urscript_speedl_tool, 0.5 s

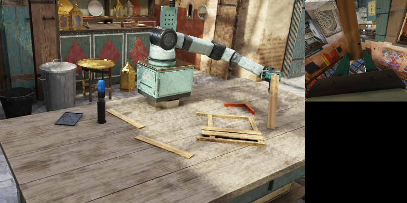R 643 408 1557, -18 -21 -96, 98 0 -19, 39. Camera 645, 2 35 94, 100 -4 0

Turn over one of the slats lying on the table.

speedl(in_tool([0.060, 0.000, -0.211, 0.00, 1.14, -0.01]), a=5)
rq_move(166)
